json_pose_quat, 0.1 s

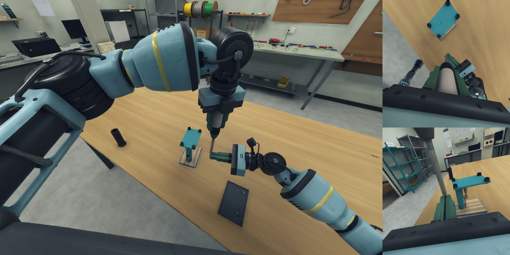R 478 -46 161, 18 97 -16, 98 -18 0, 2. L 479 -36 328, 0 0 -100, 38 -93 0, 32. Base. Camera 175 9 600, 72 8 -69, 11 -99 0
{"right": {"position": [0.478, -0.046, 0.161], "rotation": [0.416, -0.586, -0.488, -0.496], "gripper": 0.002}, "left": {"position": [0.479, -0.036, 0.328], "rotation": [0.000, 0.982, 0.191, 0.000], "gripper": 0.032}, "base": [0.000, 0.000, 0.000]}

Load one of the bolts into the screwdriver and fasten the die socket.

{"right": {"position": [0.478, -0.046, 0.162], "rotation": [0.416, -0.586, -0.487, -0.496], "gripper": 0.000}, "left": {"position": [0.479, -0.036, 0.327], "rotation": [0.000, 0.967, 0.254, 0.000], "gripper": 0.022}}
